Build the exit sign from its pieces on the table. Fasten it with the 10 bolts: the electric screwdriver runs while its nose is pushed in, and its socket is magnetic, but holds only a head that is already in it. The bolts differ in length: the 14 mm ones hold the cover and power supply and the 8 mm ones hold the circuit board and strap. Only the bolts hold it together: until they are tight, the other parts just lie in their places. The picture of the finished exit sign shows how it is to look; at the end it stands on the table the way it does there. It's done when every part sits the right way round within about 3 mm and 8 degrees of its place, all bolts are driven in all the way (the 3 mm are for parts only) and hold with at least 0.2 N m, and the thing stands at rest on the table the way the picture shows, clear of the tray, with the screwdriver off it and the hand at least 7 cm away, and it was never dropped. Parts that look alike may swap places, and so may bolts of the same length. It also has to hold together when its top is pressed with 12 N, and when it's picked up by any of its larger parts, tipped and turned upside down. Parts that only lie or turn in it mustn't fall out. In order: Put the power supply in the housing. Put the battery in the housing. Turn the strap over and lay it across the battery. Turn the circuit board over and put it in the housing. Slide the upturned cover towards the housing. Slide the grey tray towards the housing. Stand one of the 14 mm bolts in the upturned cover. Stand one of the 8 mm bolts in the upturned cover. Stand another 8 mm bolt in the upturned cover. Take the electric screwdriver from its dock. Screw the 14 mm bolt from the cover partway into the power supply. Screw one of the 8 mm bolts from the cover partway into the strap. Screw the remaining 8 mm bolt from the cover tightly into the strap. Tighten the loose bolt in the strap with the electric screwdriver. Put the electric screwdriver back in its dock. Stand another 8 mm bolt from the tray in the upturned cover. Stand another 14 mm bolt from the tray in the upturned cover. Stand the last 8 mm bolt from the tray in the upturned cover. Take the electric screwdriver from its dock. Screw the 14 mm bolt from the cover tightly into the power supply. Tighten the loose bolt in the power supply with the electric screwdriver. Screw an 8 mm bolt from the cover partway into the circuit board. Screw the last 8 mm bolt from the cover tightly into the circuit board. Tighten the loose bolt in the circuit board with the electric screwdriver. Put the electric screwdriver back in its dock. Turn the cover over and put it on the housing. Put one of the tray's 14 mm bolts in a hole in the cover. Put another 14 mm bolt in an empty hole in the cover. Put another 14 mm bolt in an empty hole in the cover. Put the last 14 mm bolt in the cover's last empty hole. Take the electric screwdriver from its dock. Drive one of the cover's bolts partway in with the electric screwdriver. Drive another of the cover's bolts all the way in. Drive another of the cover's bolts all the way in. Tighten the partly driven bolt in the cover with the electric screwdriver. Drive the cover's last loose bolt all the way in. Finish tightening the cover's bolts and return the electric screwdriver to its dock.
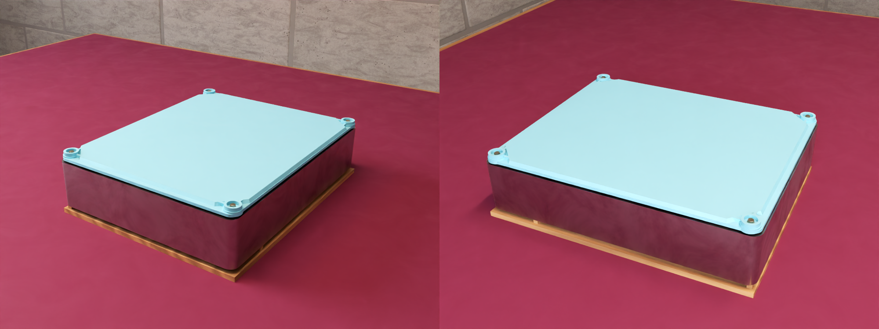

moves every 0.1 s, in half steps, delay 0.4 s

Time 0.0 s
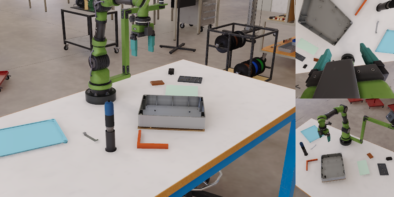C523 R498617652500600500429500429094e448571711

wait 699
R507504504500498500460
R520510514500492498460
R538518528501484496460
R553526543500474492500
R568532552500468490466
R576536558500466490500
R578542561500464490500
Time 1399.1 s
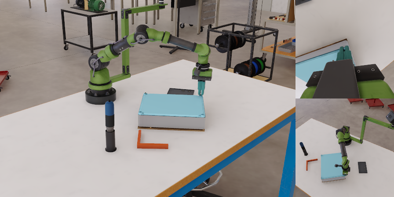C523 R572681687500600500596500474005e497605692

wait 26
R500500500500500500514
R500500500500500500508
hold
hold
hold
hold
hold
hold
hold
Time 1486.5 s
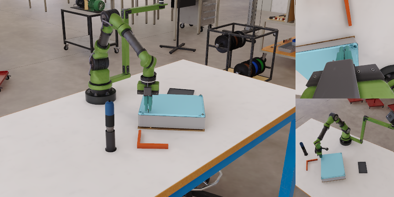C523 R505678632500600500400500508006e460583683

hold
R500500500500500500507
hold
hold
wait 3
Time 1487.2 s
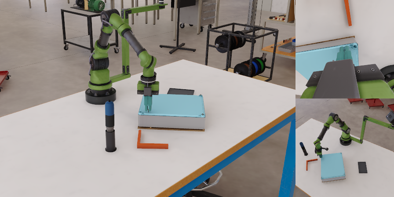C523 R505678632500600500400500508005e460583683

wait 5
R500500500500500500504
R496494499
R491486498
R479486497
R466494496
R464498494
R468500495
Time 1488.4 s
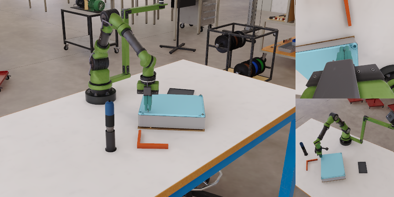C523 R504677632500600500400500508005e459582684

R481500498
hold
hold
hold
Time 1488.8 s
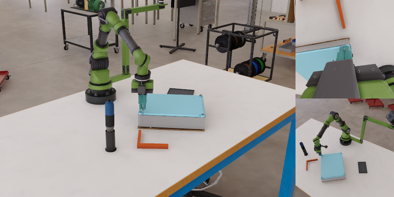C523 R497676631500600500400500508005e456581685

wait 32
R500502500
R499504504
R499508506
R499508504
R498508500
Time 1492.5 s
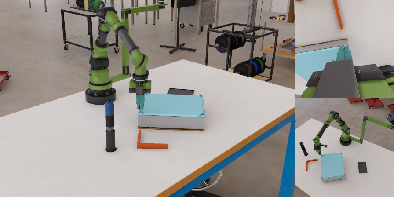C523 R496676631500600500400500508005e456581686

hold
hold
hold
hold
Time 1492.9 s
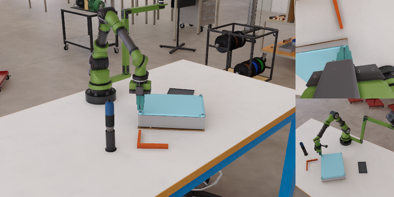C523 R496678632500600500400500508005e456581685

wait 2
R500502500
R502504501
R502506501
R500504500
R498504500
R498506500
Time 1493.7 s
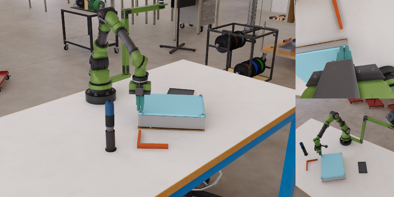C523 R496678631500600500400500508005e456581685

R500506500
R500506500
hold
R500504500
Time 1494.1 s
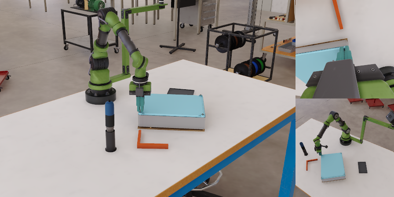C523 R496679632500600500400500508005e456581685

hold
hold
hold
hold
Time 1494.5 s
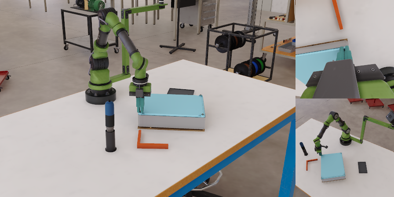C523 R496680632500600500400500508005e456581684

hold
hold
hold
hold
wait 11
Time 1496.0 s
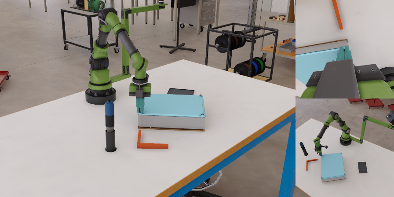C523 R496680632500600500400500508005e456581684

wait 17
R500500500500500500515
R500500500500500500508
hold
hold
R500500500500500500495
R500500500500500500497
hold
hold
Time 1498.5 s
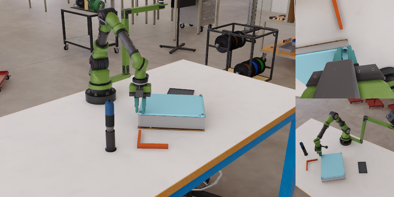C523 R496680632500600500400500508016e456581684

hold
hold
hold
hold
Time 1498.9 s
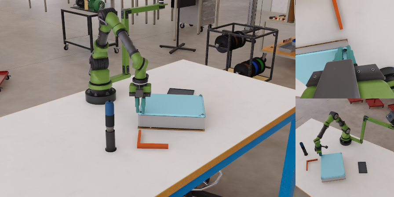C523 R496680632500600500400500508013e456581684

hold
hold
hold
hold
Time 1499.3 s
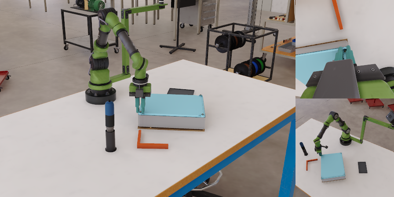C523 R496680632500600500400500508013e456581684

hold
hold
hold
hold
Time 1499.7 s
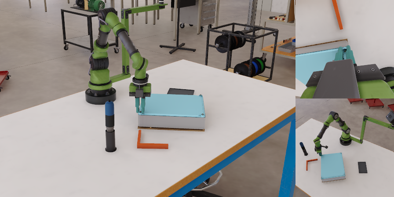C523 R496680632500600500400500508013e456581684

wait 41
R502494500
R502480500
R496462493498502500540
R486450477494504501540
R471446456486508503540
